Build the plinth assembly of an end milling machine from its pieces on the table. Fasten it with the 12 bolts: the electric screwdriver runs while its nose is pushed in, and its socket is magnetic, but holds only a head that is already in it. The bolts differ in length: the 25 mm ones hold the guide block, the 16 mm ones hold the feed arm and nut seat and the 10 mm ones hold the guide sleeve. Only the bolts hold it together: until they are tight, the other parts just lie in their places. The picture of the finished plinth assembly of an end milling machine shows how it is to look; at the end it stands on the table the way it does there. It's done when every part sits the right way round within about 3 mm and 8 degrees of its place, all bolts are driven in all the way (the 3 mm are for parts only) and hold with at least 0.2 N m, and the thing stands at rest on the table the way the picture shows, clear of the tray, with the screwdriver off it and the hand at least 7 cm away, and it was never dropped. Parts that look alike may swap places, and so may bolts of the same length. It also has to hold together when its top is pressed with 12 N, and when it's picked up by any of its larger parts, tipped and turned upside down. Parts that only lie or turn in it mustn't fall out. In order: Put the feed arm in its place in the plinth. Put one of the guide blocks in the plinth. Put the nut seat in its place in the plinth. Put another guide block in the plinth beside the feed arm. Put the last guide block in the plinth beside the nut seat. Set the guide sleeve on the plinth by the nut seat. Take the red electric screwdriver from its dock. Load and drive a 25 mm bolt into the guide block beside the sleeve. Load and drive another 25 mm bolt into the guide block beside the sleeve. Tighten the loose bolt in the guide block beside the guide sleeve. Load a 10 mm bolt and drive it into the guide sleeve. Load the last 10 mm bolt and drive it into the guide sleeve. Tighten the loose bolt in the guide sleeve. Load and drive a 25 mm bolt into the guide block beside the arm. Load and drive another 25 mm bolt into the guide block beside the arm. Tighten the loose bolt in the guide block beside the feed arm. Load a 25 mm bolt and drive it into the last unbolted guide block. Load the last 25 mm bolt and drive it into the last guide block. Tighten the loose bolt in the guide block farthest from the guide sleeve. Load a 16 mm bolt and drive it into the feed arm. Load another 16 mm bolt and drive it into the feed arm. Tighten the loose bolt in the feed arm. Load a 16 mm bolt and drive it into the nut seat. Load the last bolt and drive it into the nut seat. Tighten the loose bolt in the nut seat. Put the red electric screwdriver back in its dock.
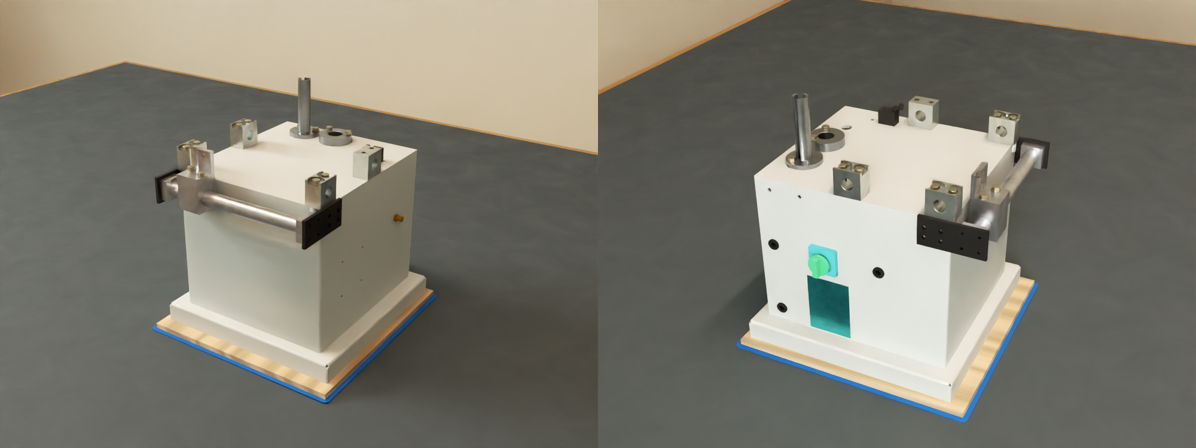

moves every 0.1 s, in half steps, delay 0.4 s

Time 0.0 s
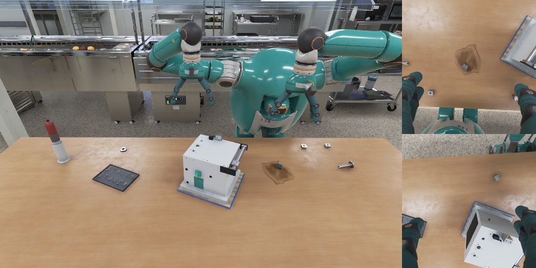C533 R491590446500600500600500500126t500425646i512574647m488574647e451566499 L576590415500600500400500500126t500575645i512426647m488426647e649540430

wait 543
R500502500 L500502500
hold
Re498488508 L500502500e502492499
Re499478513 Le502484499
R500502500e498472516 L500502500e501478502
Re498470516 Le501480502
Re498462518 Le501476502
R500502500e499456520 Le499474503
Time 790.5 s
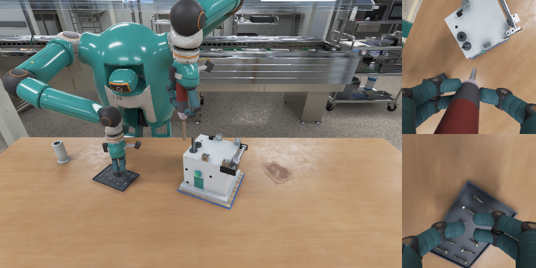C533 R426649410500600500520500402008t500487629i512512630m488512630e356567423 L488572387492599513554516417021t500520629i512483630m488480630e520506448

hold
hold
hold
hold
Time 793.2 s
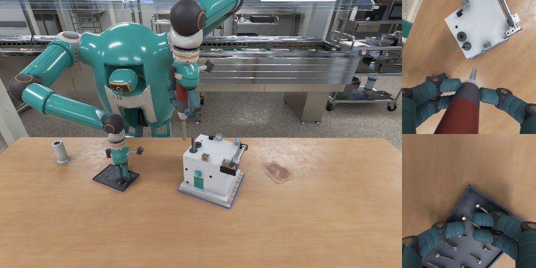C533 R427654411500600500520500402008t500487629i512512630m488512630e357570423 L488572387492599513554516417021t500520629i512483630m488480630e520506448

Rt500503500
Rt500500499i500499500m500499500
Rt500502499i500499499m500499499
Ri500499499
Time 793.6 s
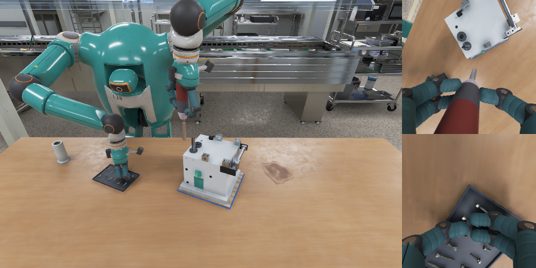C533 R427654411500600500520500402000t500492629i512508630m488508630e357570423 L488572387492599514554516417021t500520629i512483630m488480630e520506448

R500500500m500499500
hold
hold
Ri500499500
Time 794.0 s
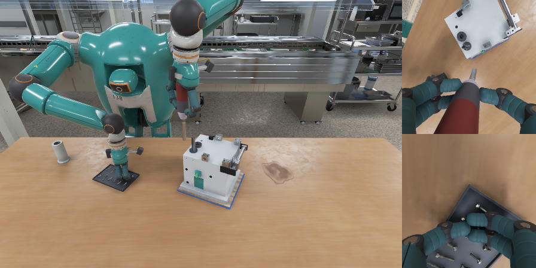C533 R427654411500600500520500402000t500493628i512505630m488505630e357570423 L488572387492599514554516417021t500520629i512483630m488480630e520506448

hold
R500496500
R500488500
R501478502i500499500
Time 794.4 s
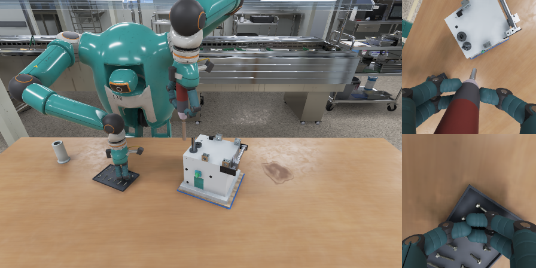C533 R427654411500600500520500402000t500494628i512505629m488505630e357570423 L488572387492599513554516417021t500520629i512483630m488480630e520506448

R501470502
R500470500
R499476498
R500486500
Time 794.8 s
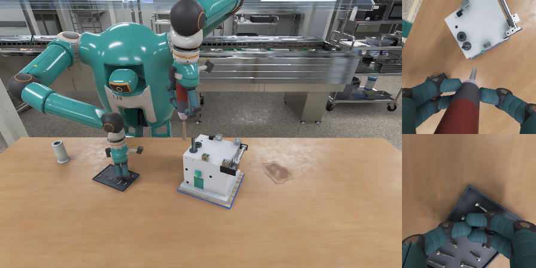C533 R427652411500600500520500402000t500494628i512505630m488505630e357569423 L488572387492599513554516417021t500520629i512483630m488480630e520506448

hold
hold
hold
hold
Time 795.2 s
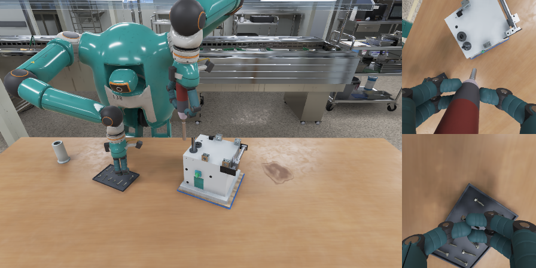C533 R427647411500600500520500402000t500494629i512504630m488505630e356566422 L488572387492599513554516417021t500520629i512483630m488480630e520506448

hold
hold
hold
hold
hold
hold
hold
hold
hold
hold
Lm500509495
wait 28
R508494494502506492500 L490500499
R518486488506512479500 L477504498
R533474478514522459500 L457508497
R545460467520532443500 L442512496e467494483
R553452460527536436500 L431512498
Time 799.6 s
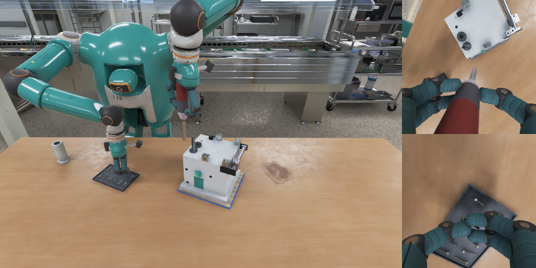C533 R428646411502600500519500402000t500494629i512504630m488505630e356566423 L487572387492599513554516417021t500520629i512483630m488480630e520506448

R558452457533536434500 L431512501
R561446454536534432500e483566533 L444502499
R558454461542532433500 L464506500
R558454461546528433500 L480502499
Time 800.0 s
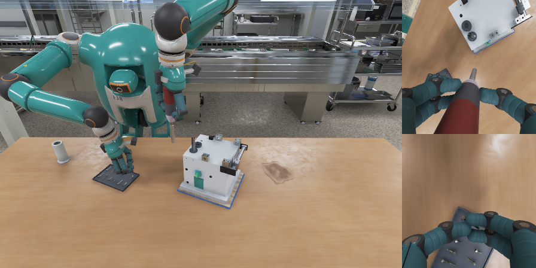C533 R437639405539592510499511401000t500494629i512504630m488505630e345573424 L476575387492599514554516417021t500520629i512483630m488480630e514506444

R559460463550522435500 L493506500
R562456463550518438500
R563458468551514439500
R551468475541508451500
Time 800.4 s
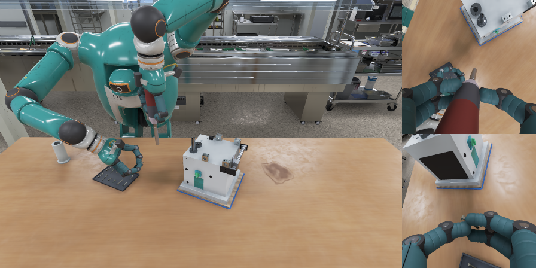C533 R450628397576563518489539409000t500494629i512504630m488505630e344584429 L467576387492599513554515417021t500520629i512483630m488480629e509504443

R537480483528504467500
R521490491515502483500
hold
R500498500
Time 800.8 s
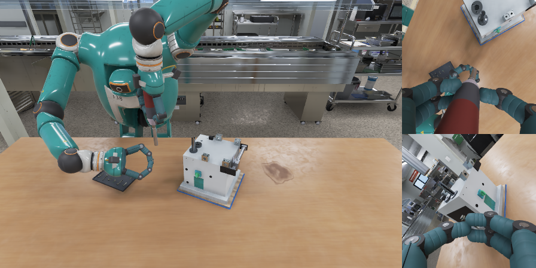C533 R464617389597511523507574433000t500494628i512504630m488505630e364599435 L467576387492599513554516417021t500520629i512483630m488480629e509505442

hold
hold
hold
hold
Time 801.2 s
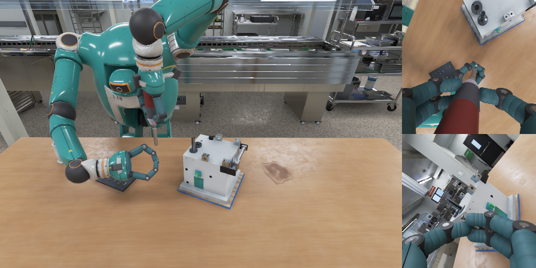C533 R467616388597502522513577438000t500494628i512504630m488505630e369599436 L467576387492599513554516417021t500520629i512483630m488480629e509505442

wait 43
L500500500
L500504500500494500500
R500500500496500501500 L498510501500488500500
R500500500494500502500 L497518499500480500500
R499500498492500503500 L497524499500472500500
R499500498492500503500 L497528499499468498500
